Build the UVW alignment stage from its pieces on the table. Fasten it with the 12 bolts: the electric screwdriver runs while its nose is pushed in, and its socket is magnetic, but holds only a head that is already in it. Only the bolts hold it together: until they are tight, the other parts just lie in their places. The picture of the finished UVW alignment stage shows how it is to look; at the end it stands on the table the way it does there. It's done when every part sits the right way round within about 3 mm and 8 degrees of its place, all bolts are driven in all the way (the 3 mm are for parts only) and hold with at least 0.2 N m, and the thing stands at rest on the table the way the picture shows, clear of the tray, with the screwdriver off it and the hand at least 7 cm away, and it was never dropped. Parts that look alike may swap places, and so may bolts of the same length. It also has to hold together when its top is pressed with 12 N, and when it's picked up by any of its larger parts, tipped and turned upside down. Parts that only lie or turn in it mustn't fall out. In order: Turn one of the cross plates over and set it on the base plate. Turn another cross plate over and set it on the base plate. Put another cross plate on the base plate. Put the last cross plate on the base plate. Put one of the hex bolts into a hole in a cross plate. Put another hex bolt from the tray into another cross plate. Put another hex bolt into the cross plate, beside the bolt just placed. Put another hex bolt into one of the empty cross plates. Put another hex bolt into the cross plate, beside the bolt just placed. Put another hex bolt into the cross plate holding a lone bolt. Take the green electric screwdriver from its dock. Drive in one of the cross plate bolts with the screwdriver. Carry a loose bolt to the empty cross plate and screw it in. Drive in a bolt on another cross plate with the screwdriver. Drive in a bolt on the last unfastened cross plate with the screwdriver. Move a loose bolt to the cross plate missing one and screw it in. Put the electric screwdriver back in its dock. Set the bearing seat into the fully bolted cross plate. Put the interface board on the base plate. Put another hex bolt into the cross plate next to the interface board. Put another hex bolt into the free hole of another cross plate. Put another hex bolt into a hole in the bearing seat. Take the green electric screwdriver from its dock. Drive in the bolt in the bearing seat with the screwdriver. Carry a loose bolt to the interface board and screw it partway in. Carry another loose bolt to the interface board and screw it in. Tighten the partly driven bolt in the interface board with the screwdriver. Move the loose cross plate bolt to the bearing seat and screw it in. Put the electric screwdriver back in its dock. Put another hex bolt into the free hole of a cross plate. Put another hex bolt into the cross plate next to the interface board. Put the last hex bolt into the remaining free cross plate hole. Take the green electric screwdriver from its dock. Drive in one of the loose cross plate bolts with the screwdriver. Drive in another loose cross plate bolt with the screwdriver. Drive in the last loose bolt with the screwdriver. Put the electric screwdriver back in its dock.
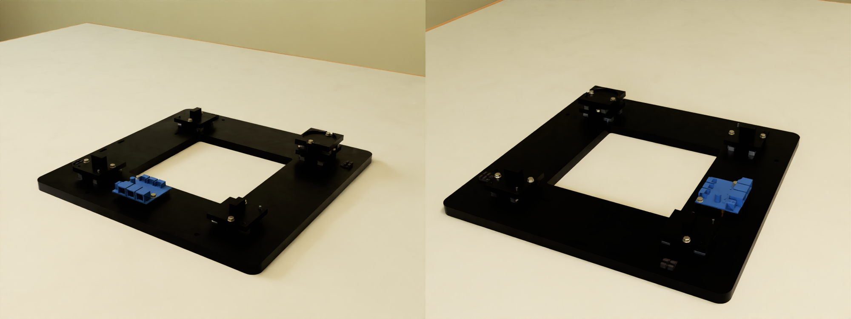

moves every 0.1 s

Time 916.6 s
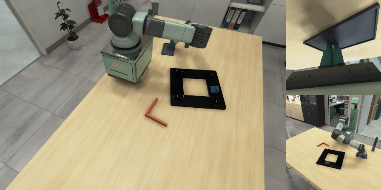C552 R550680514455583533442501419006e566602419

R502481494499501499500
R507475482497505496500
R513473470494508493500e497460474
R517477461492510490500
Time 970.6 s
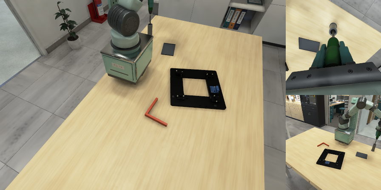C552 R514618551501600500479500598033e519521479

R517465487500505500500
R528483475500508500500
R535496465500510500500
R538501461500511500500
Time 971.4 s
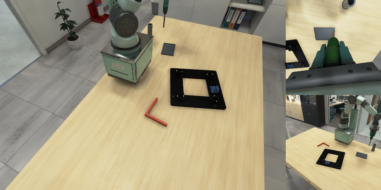C552 R540611524501600500507500600033e519511456

R527503456500511500500
R527503453500511500500
R526504452500511500500
R525505449500512500500
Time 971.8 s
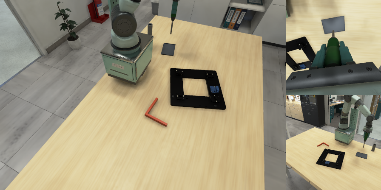C552 R551613504501600500523500597033e517508446

R522505449500512500500
R519505449499512500500
R518504449499512500500
R516504451500511500500
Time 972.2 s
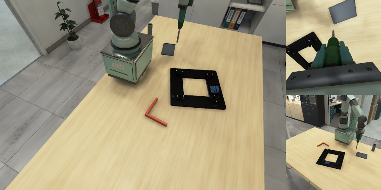C552 R559615482501600500540500591033e514505437

R514506449500511500500
R512507448500512500500
R509507447499512500500
R505506447499513500500e495499482
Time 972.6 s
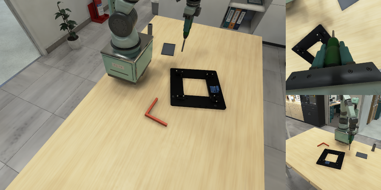C552 R564618460500600500555500583033e512504431

R502506446500513500500
R501507446500512500500
R500508446500512500500
R498508447500513500500
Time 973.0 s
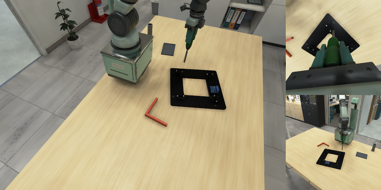C552 R564622437500600500570500572033e509504423

R495507447500513500500
R494507448500513500500
R491508448500513500500
R488509449499513500500
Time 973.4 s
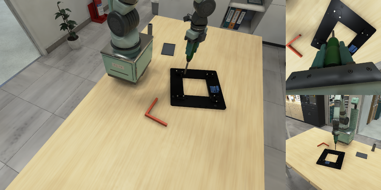C552 R561625415501600500582499557033e508504416

R485510449499513501500
R485511451500513500500
R483511453500513500500
R482511460500512500500
